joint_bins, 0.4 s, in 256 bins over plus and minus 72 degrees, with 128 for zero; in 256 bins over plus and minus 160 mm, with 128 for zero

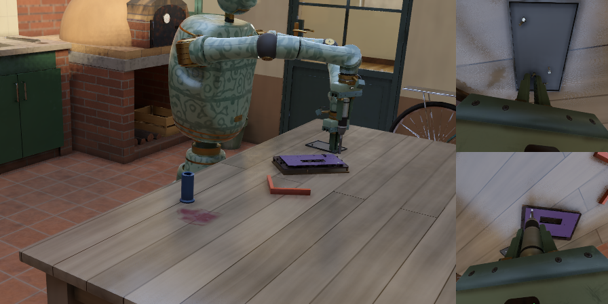R joints 112 1 -114 46 -95 99 -144, 623 -48 214, 0 0 -100, -42 -91 0, 31. L joints 101 32 -125 92 -108 65 -159, 505 196 16, 0 0 -100, 36 93 0, 10. Torso joints 280. Base. Camera 1324 -1947 692, -50 81 -30, 84 54 5

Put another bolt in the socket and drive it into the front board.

128 128 128 128 128 128 128 49 128 128 128 128 128 128 128 0 128 128 128 128
